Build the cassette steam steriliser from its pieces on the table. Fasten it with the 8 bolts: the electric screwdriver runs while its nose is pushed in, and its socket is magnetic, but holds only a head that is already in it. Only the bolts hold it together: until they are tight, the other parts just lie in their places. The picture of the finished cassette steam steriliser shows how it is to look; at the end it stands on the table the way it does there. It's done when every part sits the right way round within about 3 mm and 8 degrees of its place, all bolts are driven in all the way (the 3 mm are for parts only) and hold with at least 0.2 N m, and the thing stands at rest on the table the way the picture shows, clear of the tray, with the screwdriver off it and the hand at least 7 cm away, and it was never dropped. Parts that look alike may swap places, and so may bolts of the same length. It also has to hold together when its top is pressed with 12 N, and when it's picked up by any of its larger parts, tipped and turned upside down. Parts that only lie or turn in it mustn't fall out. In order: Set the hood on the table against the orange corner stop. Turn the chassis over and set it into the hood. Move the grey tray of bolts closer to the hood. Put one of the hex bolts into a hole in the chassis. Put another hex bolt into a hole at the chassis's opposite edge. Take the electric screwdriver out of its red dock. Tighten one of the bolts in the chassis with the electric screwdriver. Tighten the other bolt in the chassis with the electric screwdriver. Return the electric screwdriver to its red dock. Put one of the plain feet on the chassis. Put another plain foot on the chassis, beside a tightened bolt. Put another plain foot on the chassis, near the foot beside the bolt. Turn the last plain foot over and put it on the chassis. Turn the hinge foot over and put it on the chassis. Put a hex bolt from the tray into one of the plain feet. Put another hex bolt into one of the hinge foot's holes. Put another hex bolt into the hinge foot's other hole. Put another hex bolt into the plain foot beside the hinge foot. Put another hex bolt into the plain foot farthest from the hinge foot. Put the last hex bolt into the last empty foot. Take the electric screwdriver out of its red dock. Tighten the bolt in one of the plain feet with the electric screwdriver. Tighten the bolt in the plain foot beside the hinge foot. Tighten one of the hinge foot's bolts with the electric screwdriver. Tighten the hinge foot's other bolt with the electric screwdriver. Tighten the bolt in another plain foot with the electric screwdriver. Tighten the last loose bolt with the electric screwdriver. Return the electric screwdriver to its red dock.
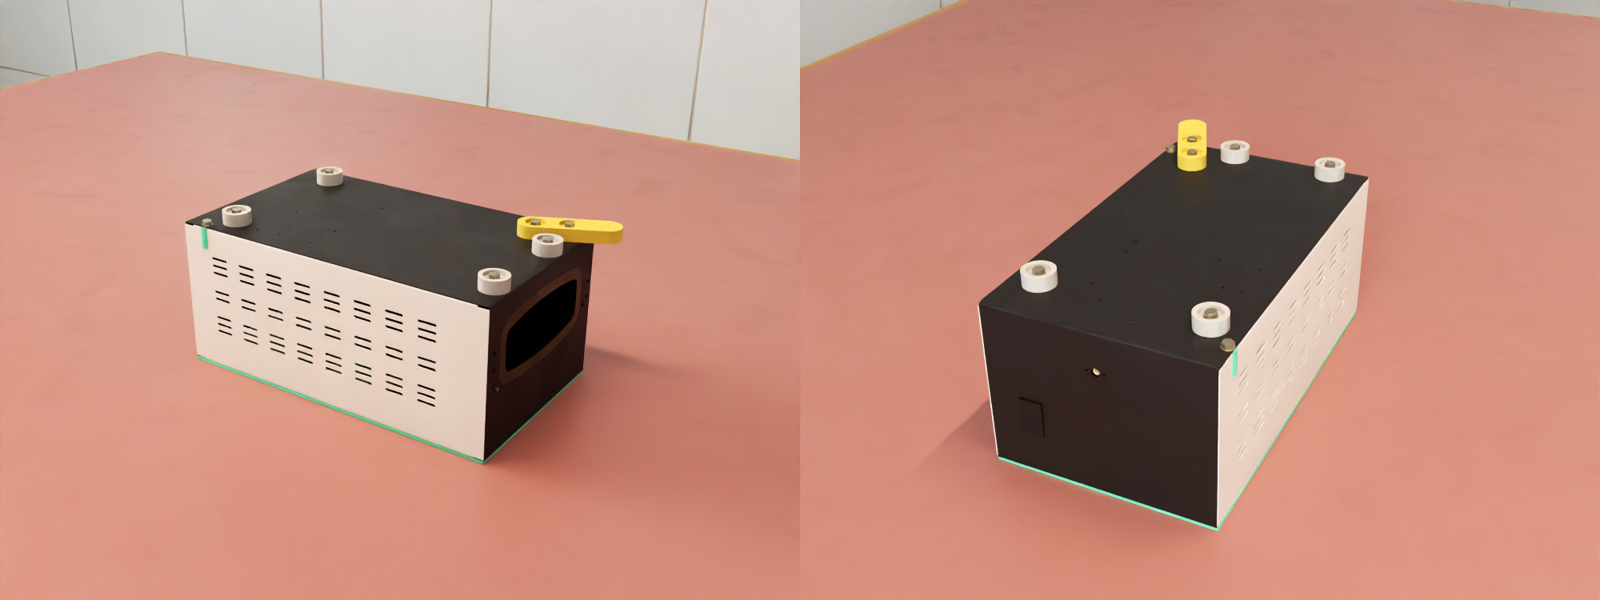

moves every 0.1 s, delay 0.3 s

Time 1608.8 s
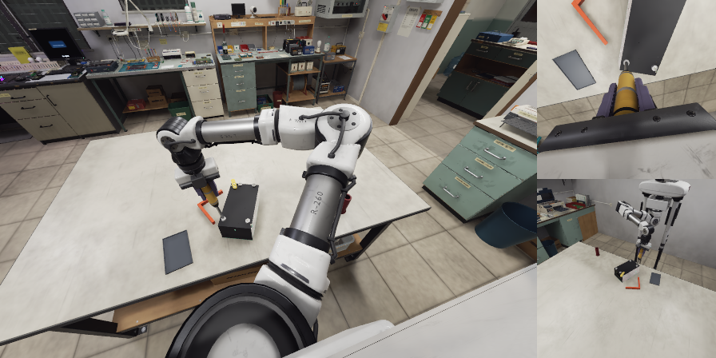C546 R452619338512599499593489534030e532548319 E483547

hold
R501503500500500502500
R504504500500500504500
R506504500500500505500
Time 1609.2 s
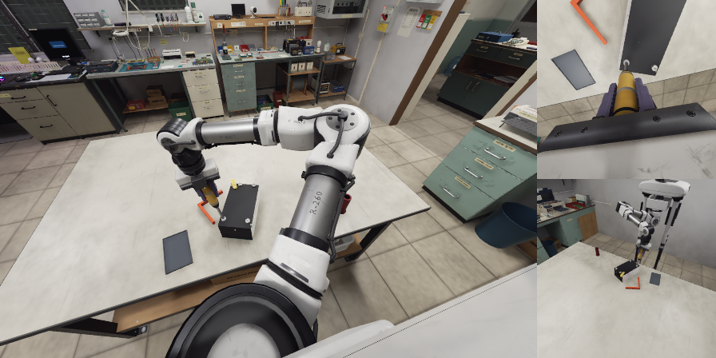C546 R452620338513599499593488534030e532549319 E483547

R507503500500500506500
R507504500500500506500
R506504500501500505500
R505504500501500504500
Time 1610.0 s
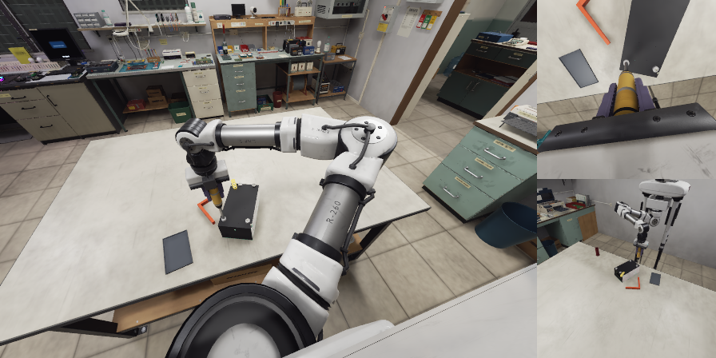C546 R456620338500600500594500534030e542552315 E483547

R500505500
hold
hold
hold
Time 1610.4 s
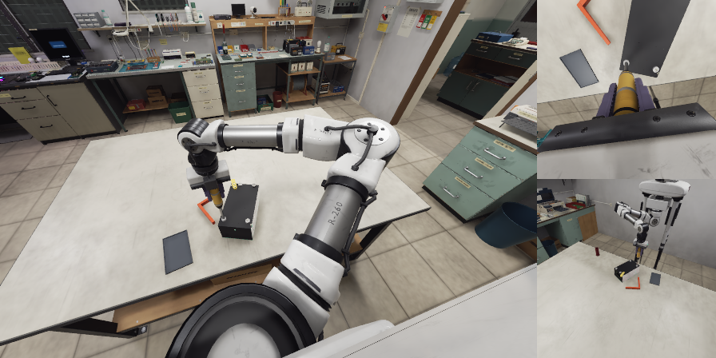C546 R456620338500600500594500534030e543552314 E483547

hold
hold
hold
hold
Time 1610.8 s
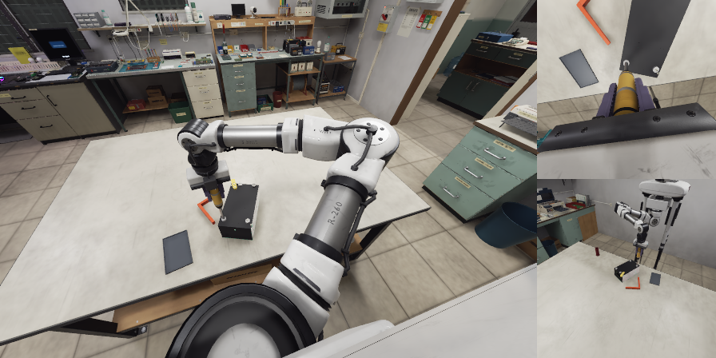C546 R456620338500600500594500534030e543552314 E483547

Re497484496
hold
hold
hold
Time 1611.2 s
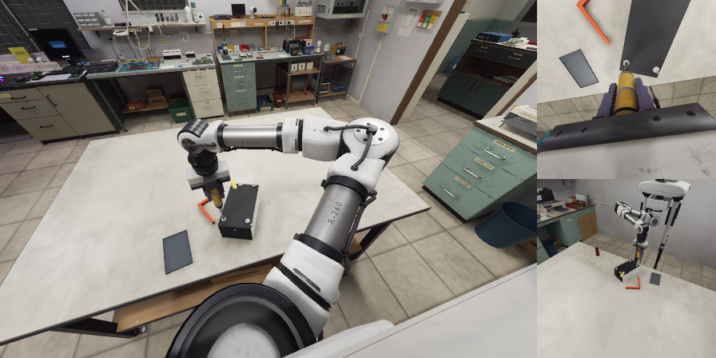C546 R456621338500600500594500534030e542550314 E483547

hold
hold
R500504500
R500505500
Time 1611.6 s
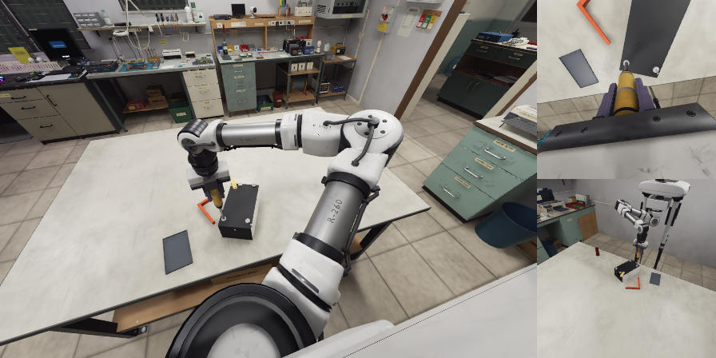C546 R456620338500600500594500534030e542548313 E483547

hold
hold
hold
R500504500
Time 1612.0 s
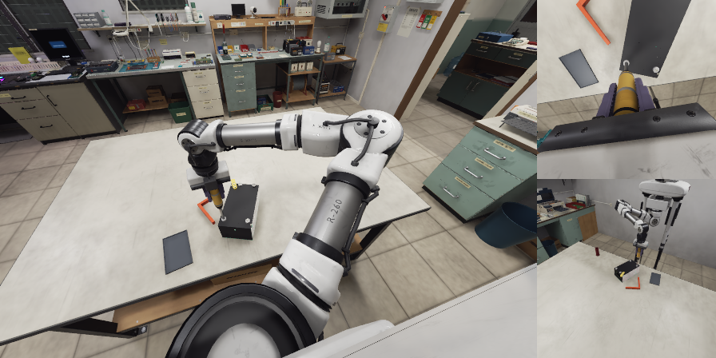C546 R456621338500600500594500534030e542548313 E483547

R500505500
hold
hold
hold
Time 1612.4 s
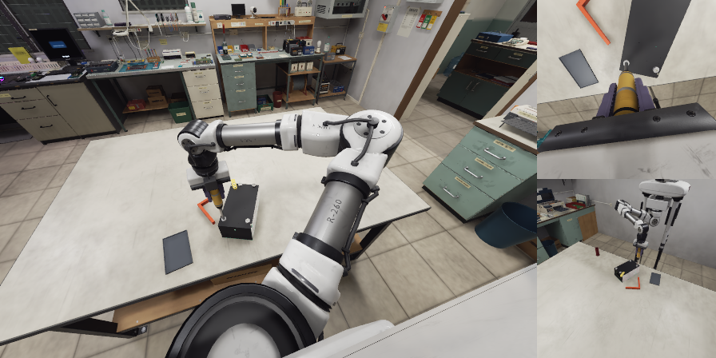C546 R456621338500600500594500534030e542549313 E483547

hold
R500505500
hold
hold
